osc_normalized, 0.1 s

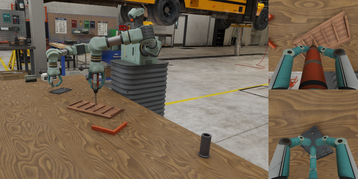R 641 -195 44, 0 0 -100, -56 -83 0, 14, tips 0 -15 132, 13 7 132, -13 7 132. L 544 334 157, 1 -1 -100, 50 -87 1, 26, tips 0 21 145, 18 -10 145, -18 -10 145. Base. Camera 1074 1505 502, -54 -80 -27, -83 55 4

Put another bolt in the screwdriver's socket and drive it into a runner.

[0.000, 0.000, 0.000, 0.000, 0.000, 0.000, 0.80, 0.000, 0.000, 0.000, 0.000, 0.000, 0.000, 0.000, 0.000, 0.000, 0.003, 0.000, -0.009, 0.000, 0.000, 0.000, 0.84, 0.000, 0.000, 0.000, 0.000, 0.000, 0.000, 0.000, 0.000, 0.000, 0.000, 0.000, 0.000]
